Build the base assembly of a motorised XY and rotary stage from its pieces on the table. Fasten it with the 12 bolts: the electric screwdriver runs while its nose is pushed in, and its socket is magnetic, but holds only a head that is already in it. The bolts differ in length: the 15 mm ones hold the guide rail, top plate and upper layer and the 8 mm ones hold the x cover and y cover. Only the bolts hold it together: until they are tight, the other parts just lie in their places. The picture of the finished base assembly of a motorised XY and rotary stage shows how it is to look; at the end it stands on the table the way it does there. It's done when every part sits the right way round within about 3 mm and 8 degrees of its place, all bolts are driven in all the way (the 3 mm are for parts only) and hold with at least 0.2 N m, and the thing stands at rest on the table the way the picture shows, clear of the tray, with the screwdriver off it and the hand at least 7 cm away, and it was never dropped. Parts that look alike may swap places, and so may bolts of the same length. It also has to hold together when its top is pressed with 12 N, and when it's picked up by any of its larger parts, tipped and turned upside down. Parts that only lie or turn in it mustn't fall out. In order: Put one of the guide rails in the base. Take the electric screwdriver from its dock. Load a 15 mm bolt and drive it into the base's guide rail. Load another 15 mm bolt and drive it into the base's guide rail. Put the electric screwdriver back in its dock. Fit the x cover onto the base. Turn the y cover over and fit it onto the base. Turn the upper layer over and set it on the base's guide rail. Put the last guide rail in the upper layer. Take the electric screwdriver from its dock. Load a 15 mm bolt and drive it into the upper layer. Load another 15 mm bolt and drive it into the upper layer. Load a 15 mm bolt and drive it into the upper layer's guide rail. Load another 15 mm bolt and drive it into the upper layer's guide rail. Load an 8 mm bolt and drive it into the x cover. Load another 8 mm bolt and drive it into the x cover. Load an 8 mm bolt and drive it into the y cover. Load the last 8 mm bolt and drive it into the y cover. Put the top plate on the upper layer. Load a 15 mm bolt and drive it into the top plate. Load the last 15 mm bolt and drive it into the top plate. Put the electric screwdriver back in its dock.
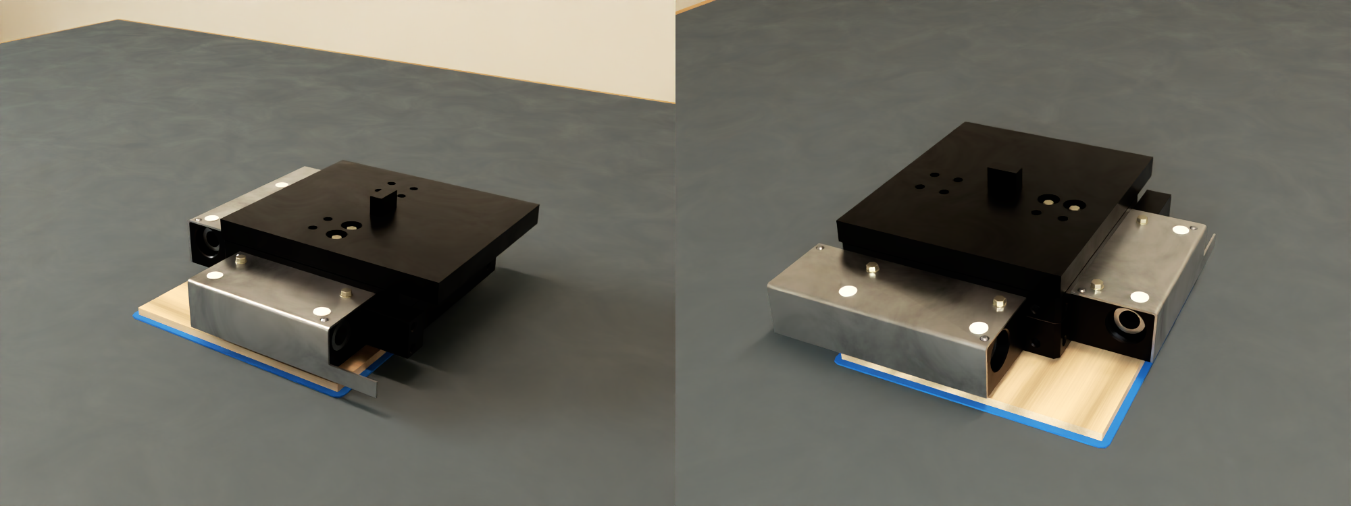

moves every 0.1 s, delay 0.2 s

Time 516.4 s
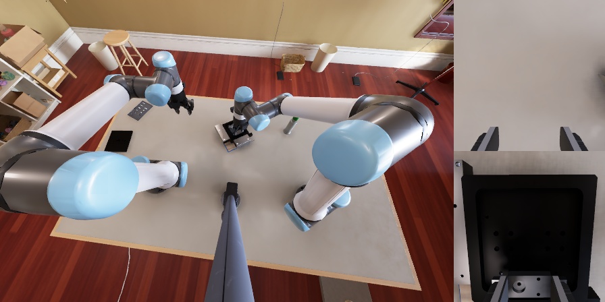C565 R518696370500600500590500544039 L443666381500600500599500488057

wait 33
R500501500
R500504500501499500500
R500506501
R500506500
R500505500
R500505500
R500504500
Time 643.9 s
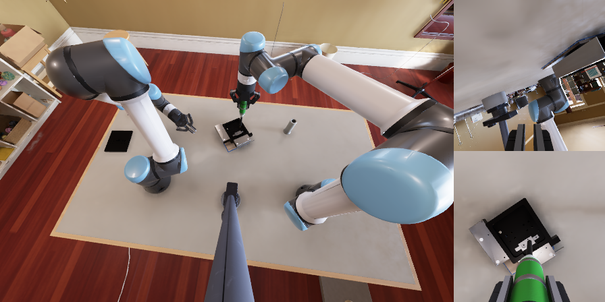C565 R522648375500600502599500488031 L449692370577529443564456563008

R505515502 L457504518534514493500
R501509500 L457505518533516494500
R500504500 L456505518533517495500
L456505518531518496500
L455504519531519497500
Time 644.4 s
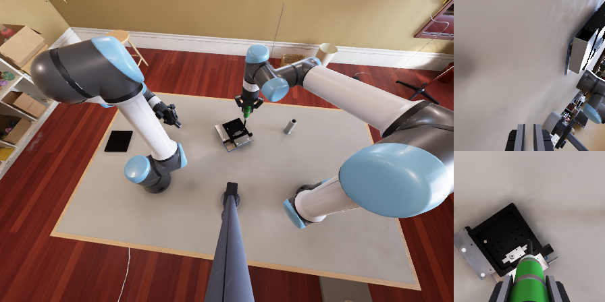C565 R527657377501600502599500488031 L425694380569553451563423506008

L457503519529519498500
L458504520528520500500
L458505520527521501500
L457505520526522503500
L457505519524522504500
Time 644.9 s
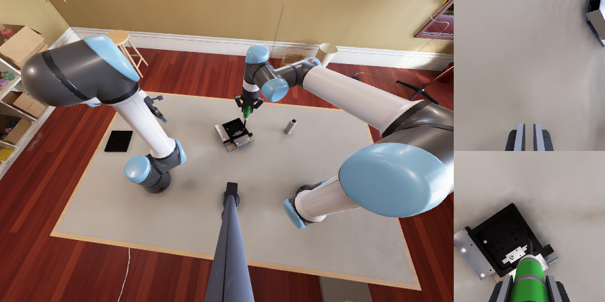C565 R527657377501600502599500488031 L402697390556574464550434444008

L456505520524524505500
L456504521522524506500
L457503522520524508500
L457503521519525509500
L458503519517525510500
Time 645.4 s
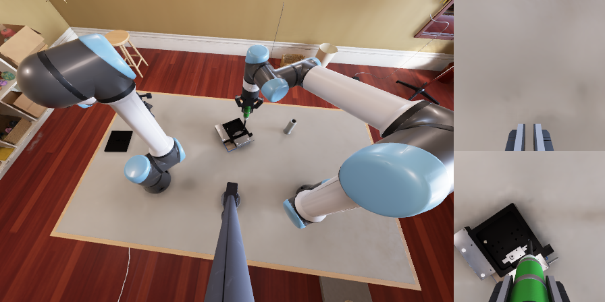C565 R527657377501600502599500488031 L378699401538590479520470407008

L456504518515525511500
L456505518514524512500
L457505519512524513500
L460504518509522512500
L470503514506517510500
